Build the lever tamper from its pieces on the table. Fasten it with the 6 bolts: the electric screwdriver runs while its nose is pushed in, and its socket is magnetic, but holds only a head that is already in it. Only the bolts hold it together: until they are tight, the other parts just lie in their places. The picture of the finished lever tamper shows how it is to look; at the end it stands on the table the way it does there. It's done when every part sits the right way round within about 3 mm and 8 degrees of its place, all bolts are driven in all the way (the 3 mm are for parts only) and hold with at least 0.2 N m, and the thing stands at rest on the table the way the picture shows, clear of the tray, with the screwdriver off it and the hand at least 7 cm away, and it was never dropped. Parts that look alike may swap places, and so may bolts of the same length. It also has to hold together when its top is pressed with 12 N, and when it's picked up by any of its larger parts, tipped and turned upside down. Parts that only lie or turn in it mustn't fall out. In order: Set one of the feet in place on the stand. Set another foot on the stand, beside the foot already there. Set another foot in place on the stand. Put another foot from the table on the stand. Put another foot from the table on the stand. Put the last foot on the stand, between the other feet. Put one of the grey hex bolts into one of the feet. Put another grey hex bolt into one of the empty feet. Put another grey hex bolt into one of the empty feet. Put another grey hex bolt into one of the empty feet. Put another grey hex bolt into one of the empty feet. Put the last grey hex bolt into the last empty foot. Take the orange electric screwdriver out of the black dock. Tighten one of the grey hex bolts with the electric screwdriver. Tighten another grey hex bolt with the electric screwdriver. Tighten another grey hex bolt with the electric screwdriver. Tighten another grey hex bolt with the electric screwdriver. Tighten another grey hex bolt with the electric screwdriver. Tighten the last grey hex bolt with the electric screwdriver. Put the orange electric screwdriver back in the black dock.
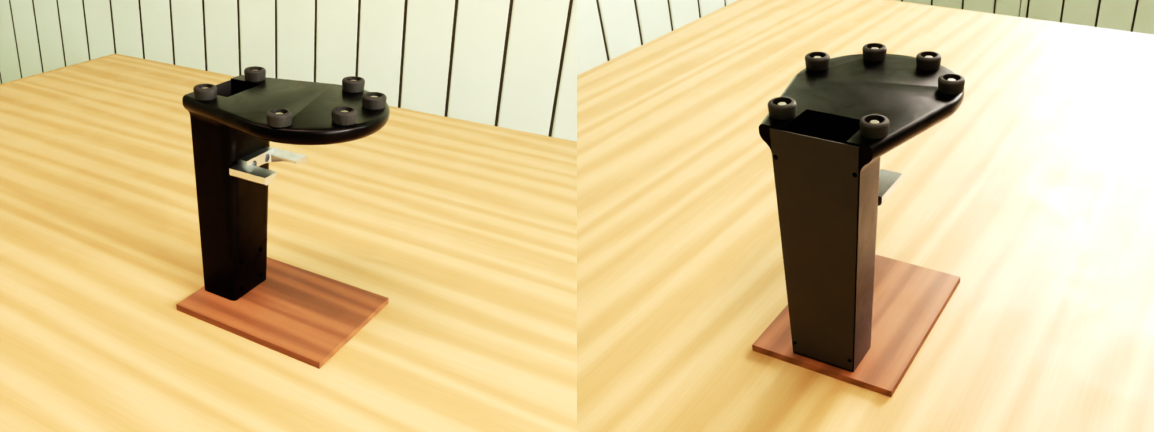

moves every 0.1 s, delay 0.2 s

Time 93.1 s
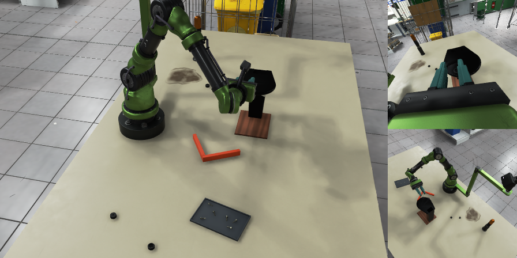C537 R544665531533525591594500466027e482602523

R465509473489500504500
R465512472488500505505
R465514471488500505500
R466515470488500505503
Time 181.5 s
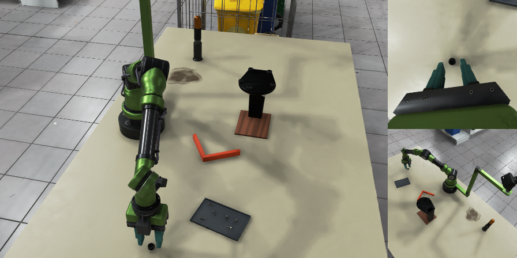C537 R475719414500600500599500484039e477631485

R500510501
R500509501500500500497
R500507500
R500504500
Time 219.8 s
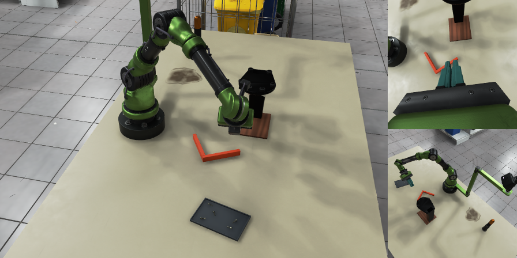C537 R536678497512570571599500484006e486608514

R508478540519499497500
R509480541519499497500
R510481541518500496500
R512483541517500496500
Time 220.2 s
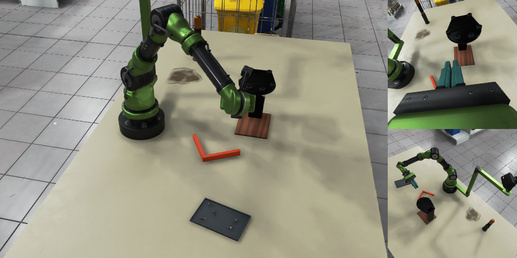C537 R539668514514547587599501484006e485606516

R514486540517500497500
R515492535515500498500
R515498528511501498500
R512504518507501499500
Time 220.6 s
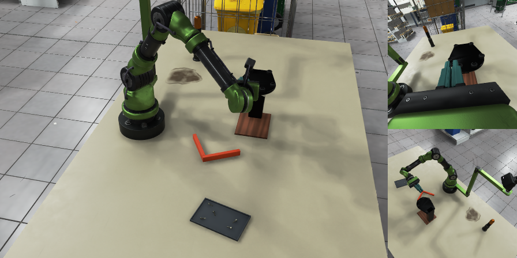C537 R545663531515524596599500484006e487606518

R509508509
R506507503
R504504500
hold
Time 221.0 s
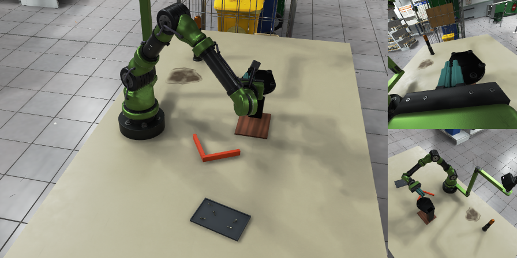C537 R549665537516518597599501483006e490608518

hold
hold
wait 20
R499501499501500500500
R499502499502500499500
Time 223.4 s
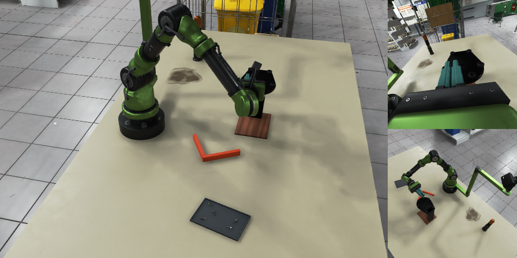C537 R550665537516518597599500483006e491608518

R499503499
R500504499
R500504499
R500503500
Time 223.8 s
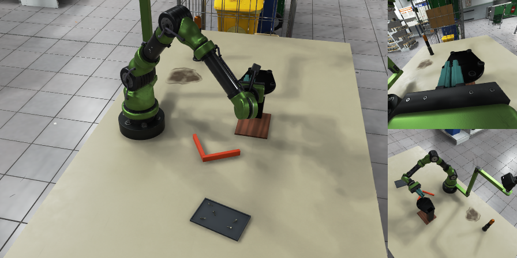C537 R549666536517516597599500483006e491609517

R500503500
R500503500
R500502500
hold
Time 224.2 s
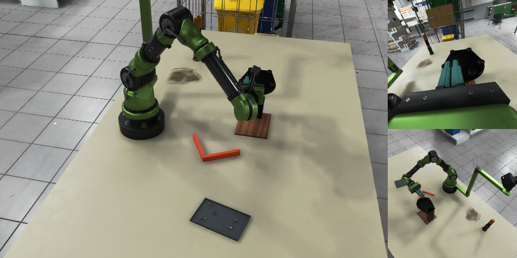C537 R549668536517516597599500483006e492609517

R500501500502500500500
R500500500504500500500
R499500500502498500500
R499500500498496500500
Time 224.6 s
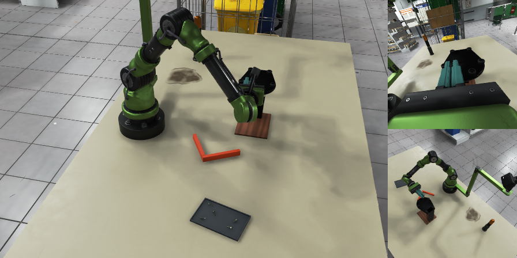C537 R549668536517513598599500483006e492610516

R500500500496498501500
R500500500495501501500
R501501500497504500500
R501501499499505500500
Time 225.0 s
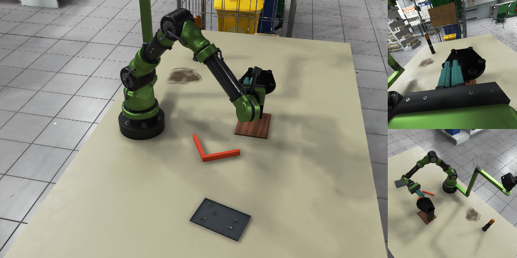C537 R549668536514518597599501486006e492610517

R501500499502504500500
R501499500504503499500
R500500501502499499500
R499500501500496500500
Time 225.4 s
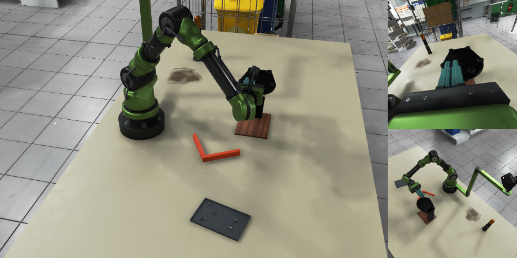C537 R549668536520516597598500480006e491609517

hold
hold
hold
hold
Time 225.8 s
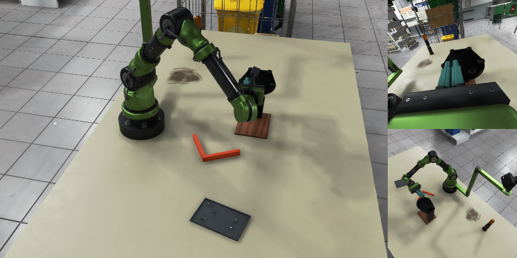C537 R549668536517516597599500483006e492610517

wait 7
R500501500499500500500
R500503500497501501500
R500502500497501501500
R500501500
hold
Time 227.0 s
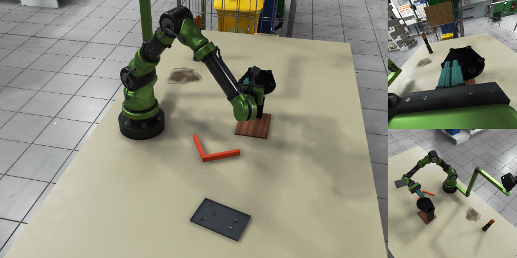C537 R549669536518519597598500482006e491609518

hold
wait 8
R500500500501501500500
R500500500502501499500
hold
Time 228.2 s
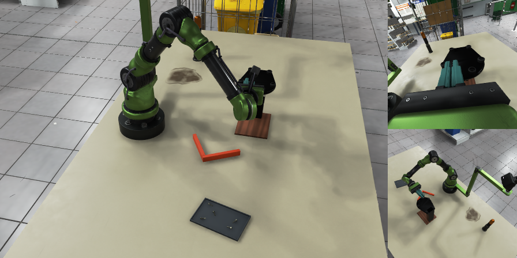C537 R549669536518519597598501482006e491609518

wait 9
R500500500500500500514
hold
hold
hold
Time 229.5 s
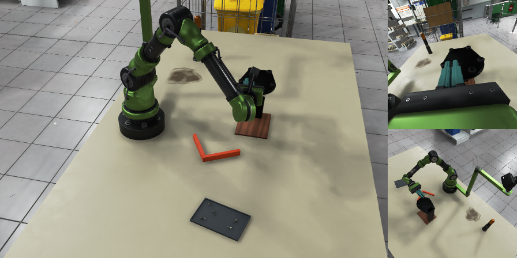C537 R549669536518517597598500481006e491609517

hold
hold
hold
hold
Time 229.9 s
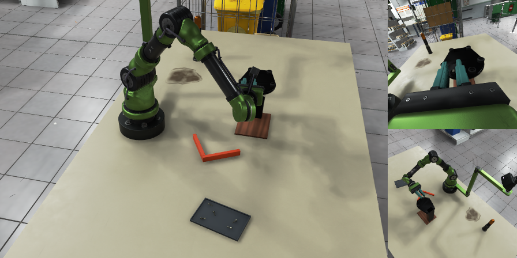C537 R549669536518517597598500481020e491609517

hold
hold
hold
hold
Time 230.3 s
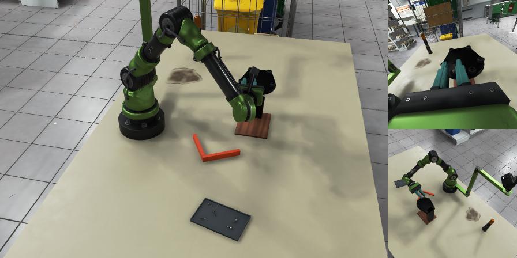C537 R549669536518517597598500481020e491609517

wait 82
R500499500
R500496501
R500492500499500501500
R500488497498500501500
R498488487494502501500
R496491475489504502504
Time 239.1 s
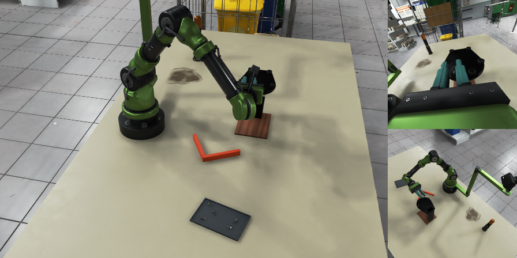C537 R549667536518519597598501481020e490608518

R496497466485505504500
R496504460483506505500
R495510457482507505500
R494514457481508506500
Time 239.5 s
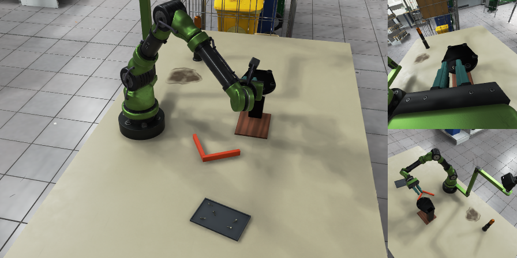C537 R548664524523536590597501475020e486605520

R494517458482508507500
R494519458482507507500
R494521458483507507500
R494521459484508507503
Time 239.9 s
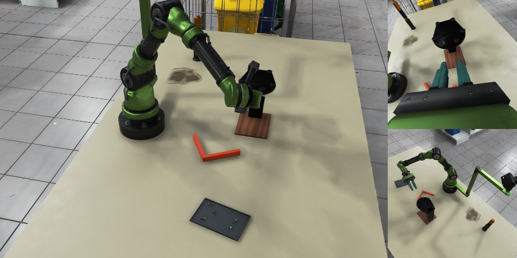C537 R546670505528561574593501464024e486605519

R494521459484509507500
R494522459484509508500
R495524459485509509495
R495525459486509509500
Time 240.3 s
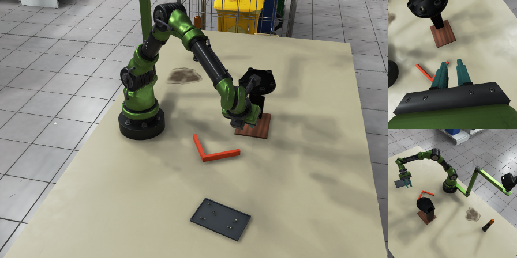C537 R543680487528580553588500453027e488607518

R494527459487509509500
R494528459487510509505
R494529459488510509500
R494530460489510509500
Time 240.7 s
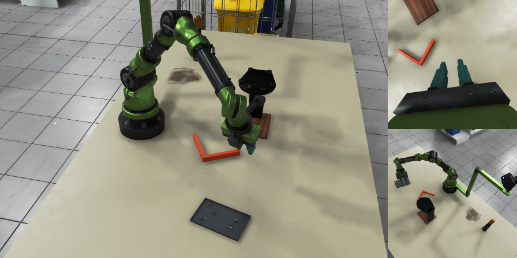C537 R541691469522592532581501442022e494612515

R494530462489511509500
R495529465490511509500
R495529468492511508500
R495528470493511508500
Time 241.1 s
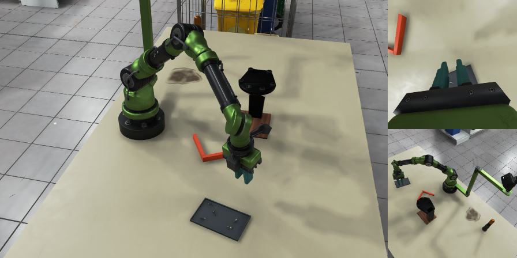C537 R539704452512598513571501429022e501622510

R496524475494510507500
R497520482496508505500
R498515488497506503500
R498510492498504502500
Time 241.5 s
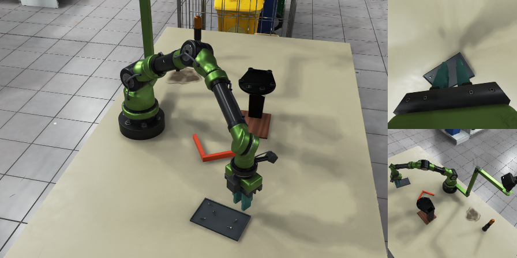C537 R537715440502600502559501419022e507632505

R499505496
hold
hold
R500500500
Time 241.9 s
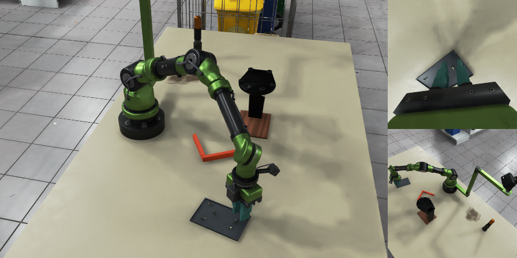C537 R536718437499600500555501417022e508635504

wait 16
R500500500500500500503
R500501500
R500502501500500500493
R499503500
R499504500500500500493
R499507500500500500493
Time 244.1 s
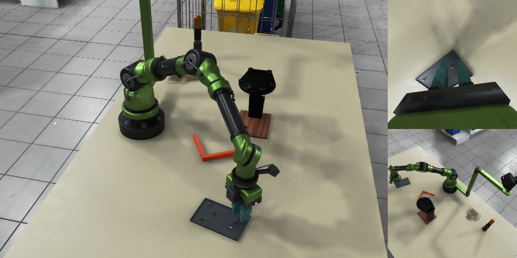C537 R536719437500600500555500417025e508635504

R499508501500500500497
R499506501
R499504500
R500503500
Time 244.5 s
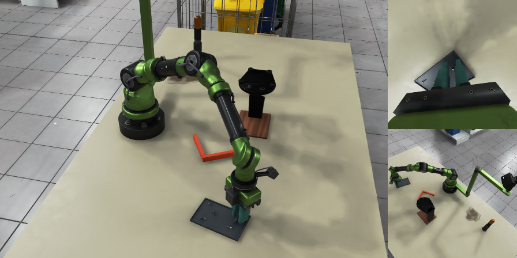C537 R536722437500600500555500417012e508636504

R500502500
hold
hold
hold
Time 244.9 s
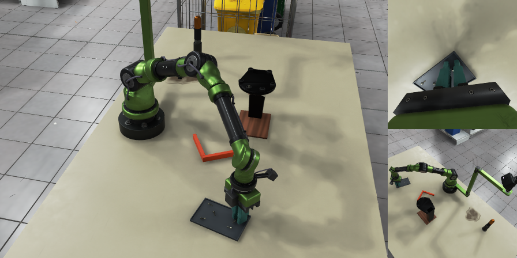C537 R536723437500600500555500417012e508636504

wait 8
R500500500500500500496
hold
R500500500500500500496
hold
hold
R500500500500500500497
hold
hold
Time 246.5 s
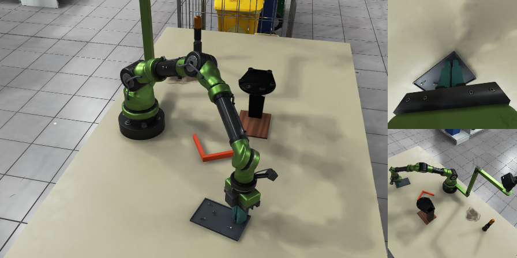C537 R536723437500600500555500417006e508636504

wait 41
R500498499
R500493500
R500487502500500499500
R501483509502500497500
